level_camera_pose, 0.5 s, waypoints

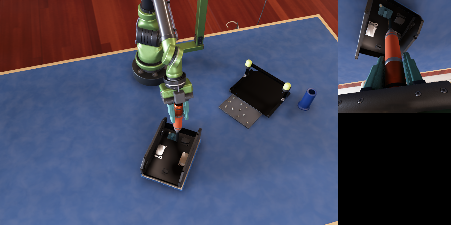R 33 893 607, 11 94 -34, 96 -1 27, 34. Camera 1086, 0 82 57, 100 0 0
R508723402511594466596499527034

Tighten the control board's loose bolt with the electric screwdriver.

R508725402511593466596499527025
